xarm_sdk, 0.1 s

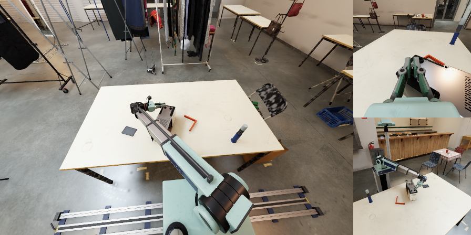R 733 209 957, 25 -95 -18, -96 -26 2, 6. Base. Camera 30 163 1658, 62 -5 -78, -9 -100 0
arm.set_servo_cartesian([733.5, 208.7, 956.9, 172.2, -79.7, -67.1])
arm.set_gripper_position(55)
base.move(0.0, 0.0, 0.0)

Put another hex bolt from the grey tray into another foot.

arm.set_servo_cartesian([733.5, 208.7, 950.9, 172.2, -79.7, -67.1])
arm.set_gripper_position(3)
